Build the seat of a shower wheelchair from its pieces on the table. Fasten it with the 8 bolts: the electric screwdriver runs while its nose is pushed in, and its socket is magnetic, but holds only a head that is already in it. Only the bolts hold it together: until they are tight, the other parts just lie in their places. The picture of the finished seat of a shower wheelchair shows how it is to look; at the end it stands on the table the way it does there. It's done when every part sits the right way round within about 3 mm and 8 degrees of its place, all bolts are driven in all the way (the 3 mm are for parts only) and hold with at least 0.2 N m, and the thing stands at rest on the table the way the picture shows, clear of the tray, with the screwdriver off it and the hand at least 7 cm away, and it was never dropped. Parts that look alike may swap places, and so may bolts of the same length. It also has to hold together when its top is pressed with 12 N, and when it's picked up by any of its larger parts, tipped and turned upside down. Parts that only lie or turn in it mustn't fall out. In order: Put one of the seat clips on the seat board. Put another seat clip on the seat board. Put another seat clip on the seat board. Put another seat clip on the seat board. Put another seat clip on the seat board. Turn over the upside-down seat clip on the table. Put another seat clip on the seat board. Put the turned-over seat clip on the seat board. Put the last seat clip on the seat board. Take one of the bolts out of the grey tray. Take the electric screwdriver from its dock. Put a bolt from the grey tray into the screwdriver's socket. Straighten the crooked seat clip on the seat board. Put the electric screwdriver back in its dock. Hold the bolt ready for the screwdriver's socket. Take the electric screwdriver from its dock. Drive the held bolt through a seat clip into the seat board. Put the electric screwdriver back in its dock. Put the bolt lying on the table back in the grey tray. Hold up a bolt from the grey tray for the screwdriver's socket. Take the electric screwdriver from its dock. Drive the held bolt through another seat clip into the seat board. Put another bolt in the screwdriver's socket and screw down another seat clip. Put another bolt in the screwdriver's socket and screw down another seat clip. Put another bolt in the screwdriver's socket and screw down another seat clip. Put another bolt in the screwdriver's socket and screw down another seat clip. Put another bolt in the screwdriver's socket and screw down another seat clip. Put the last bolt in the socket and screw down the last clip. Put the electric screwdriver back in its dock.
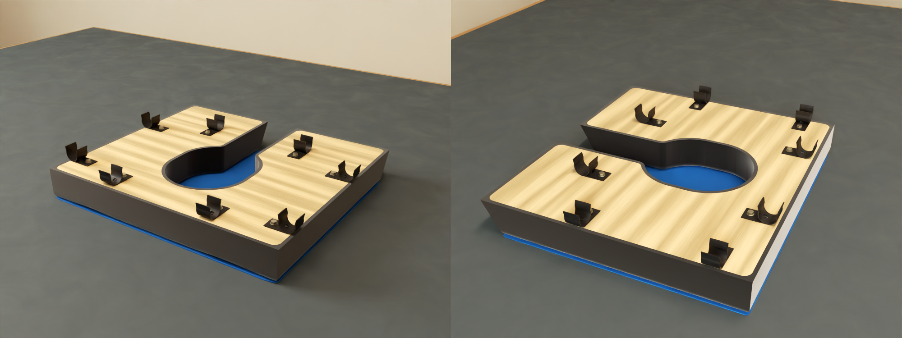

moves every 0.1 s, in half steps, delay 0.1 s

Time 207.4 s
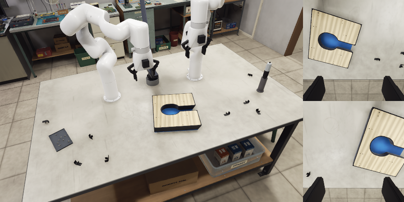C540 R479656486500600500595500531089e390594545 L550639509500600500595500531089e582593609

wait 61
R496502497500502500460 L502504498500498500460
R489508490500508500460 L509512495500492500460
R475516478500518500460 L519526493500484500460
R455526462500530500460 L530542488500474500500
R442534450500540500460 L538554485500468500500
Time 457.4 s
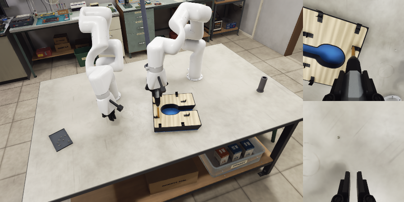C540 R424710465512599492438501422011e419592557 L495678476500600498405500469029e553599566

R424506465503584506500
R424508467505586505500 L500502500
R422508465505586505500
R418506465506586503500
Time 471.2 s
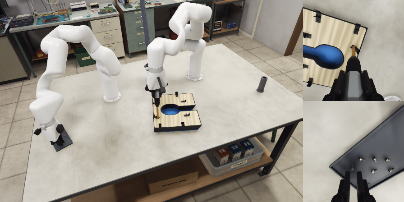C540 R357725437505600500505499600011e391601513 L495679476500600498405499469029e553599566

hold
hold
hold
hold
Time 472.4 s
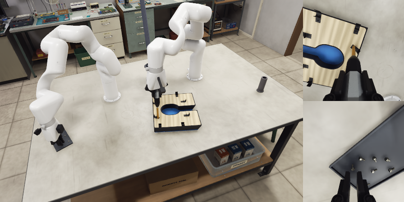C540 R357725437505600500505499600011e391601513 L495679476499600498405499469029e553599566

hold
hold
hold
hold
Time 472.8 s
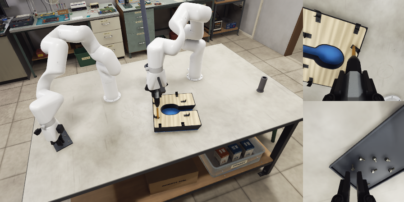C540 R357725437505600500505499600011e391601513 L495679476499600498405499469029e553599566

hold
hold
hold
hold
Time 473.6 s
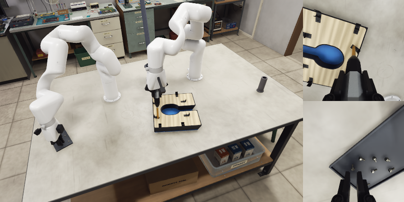C540 R357725437505600500505499600011e391601513 L495679476500600498405499469029e553599566

hold
hold
hold
hold
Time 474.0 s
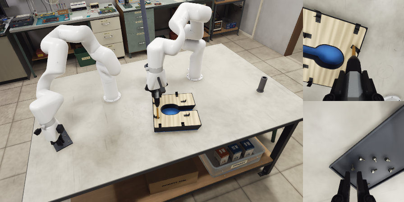C540 R357725437505600500505499600011e391601513 L495679476499600498405499469029e553599566

hold
hold
hold
hold
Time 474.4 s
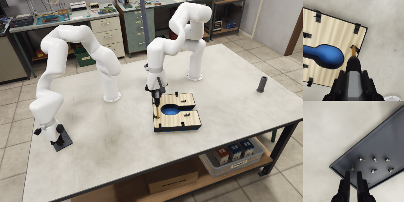C540 R357725437505600500505499600011e391601513 L495679476499600498405499469029e553599566

hold
hold
hold
hold
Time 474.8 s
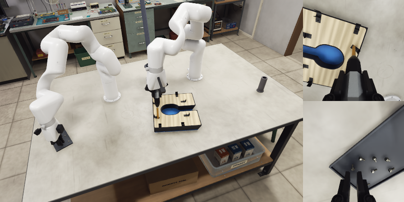C540 R357725437505600500505499600011e391601513 L495679476500600498405499469029e553599566

hold
hold
hold
hold
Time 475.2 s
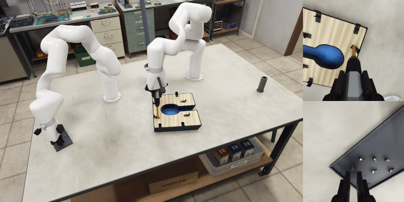C540 R357725437505600500505499600011e391601513 L495679476499600498405499469029e553599566

hold
hold
hold
hold
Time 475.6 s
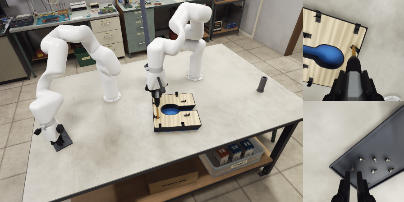C540 R357725437505600500505499600011e391601513 L495679476500600498405499469029e553599566

hold
hold
hold
hold
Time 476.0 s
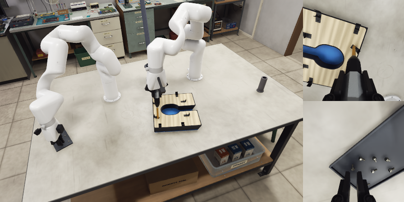C540 R357725437505600500505499600011e391601513 L495679476500600498405499469029e553599566

hold
hold
hold
hold
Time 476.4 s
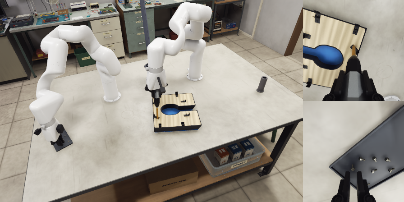C540 R357725437505600500505499600011e391601513 L495679476499600497405498469029e553599566

hold
hold
hold
hold
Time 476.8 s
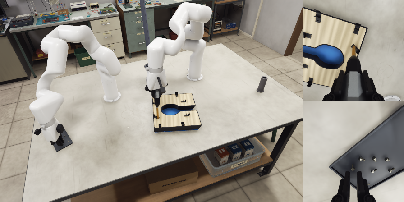C540 R357725437505600500505499600011e391601513 L495679476500600498405499469029e553599566

hold
hold
hold
hold
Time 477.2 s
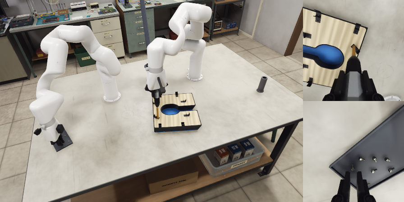C540 R357725437505600500505499600011e391601513 L495679476499600498405499469029e553599566

hold
hold
hold
hold
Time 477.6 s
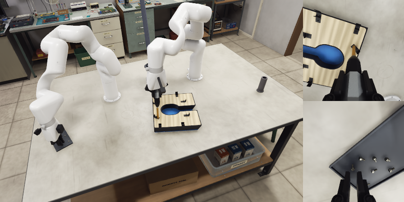C540 R357725437505600500505499600011e391601513 L495679476499600498405499469029e553599566

hold
L504504501
L504494501
L502484500
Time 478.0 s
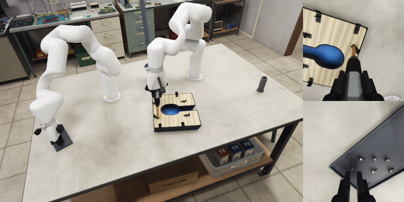C540 R357725437505600500505499600011e391601513 L495679477500600499405500469029e553599566

L500474498
L499464496
L500466498
L504480501
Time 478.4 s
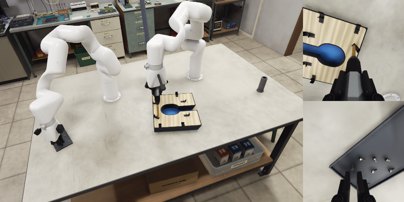C540 R357725437505600500505499600011e391601513 L495674476500600498405500469029e553599566

L502488500
hold
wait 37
R500502500
R500508498
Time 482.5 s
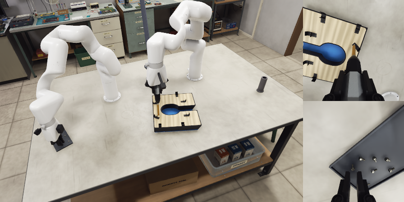C540 R357725437505600500505499600011e391601513 L495672476500600498405500469029e553599566

R498512498
R498512500
R496508499
R500508500
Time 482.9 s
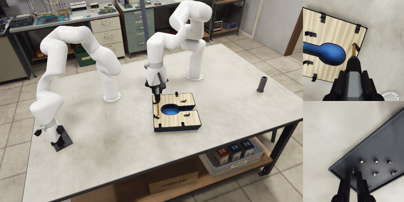C540 R356726437505600500506499600011e390602512 L495672476500600498405500469029e553599566

R500506500
R500504500
R500504500500500500489
hold
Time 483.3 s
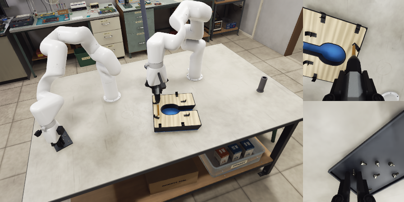C540 R356727437505600500505500600010e390602511 L495672476500600498405500469029e553599566

hold
R500504502
hold
hold
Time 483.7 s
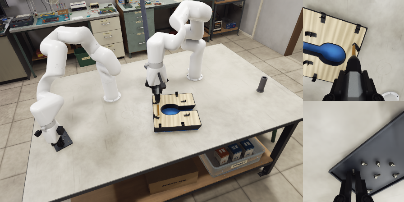C540 R356727437505600500505500600006e390602511 L495672476500600498405500469029e553599566

hold
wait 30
R499492504500498498500
R497480508500494498500
R490476517500480500500
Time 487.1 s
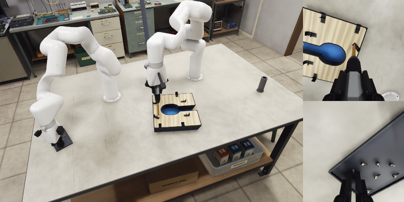C540 R356727438506600500504499600006e390602513 L495672476500600498405500469029e553599566

R486484528500464500500
R483494538500456500500
R480492542500454500500
R482492540500452500500
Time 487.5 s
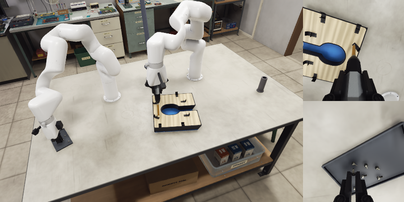C540 R353723443505600501480500598006e391599517 L495672476500600498405500469029e553599566

R482498544502450500500
R482502540500452500500
R484504540500452500500
R483504538500456500500
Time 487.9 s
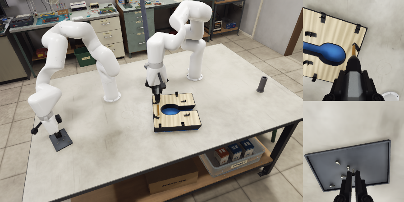C540 R349723452505600503447500585006e391598521 L495672476500600498405500469029e553599566

R483504534502458500500
R489510525500470500500
R494514513500480500500
R499518506
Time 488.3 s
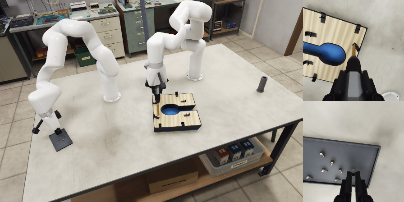C540 R347725458504600504427500569006e391597522 L495672476500600498405500469029e553599566

R500514502
R500512500500500500500
R500508500500500500514
R500506500500500500505
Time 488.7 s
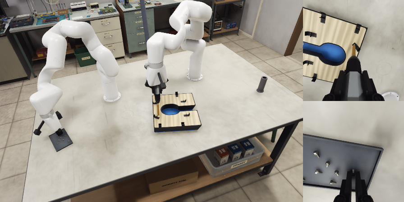C540 R346727458504600504426500567006e390598521 L495672476500600498405500469029e553599566

hold
hold
hold
hold
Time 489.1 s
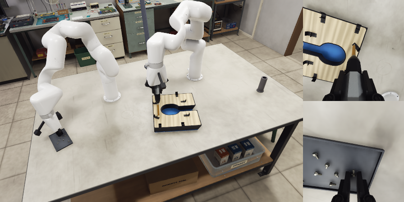C540 R346728459504600504426500567011e389598521 L495672476500600498405500469029e553599566

hold
hold
hold
hold
hold
hold
hold
hold
R500500500
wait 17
R500496500500498500500
R500484500500494500500
R500474500500482500503
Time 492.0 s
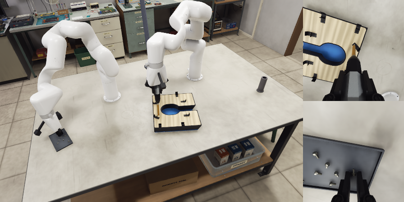C540 R347727459504600505424500565011e390598522 L495672476500600498405500469029e553599566

R498474498500458500503
R496484497500436500503
R494486497500422500495
R495484495500418500500
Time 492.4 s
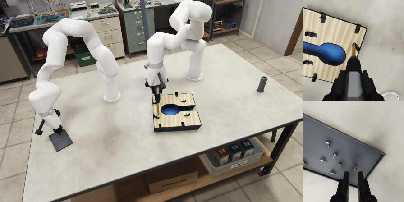C540 R346723458502600505405500531014e391597524 L495672476500600498405500469029e553599566

R497484495500418500500
R498484498500418500500e498496512
R498486498500418500500
R496486497500418500500
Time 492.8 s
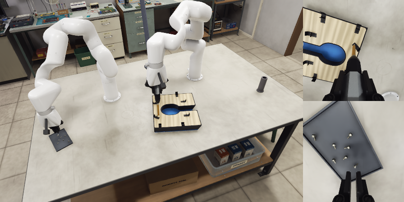C540 R345719458498600505404500473008e392596526 L495672476500600498405500469029e553599566

R497486495500418500500
R494486497500418500500
R495490495500418500500
R495492495500418500500
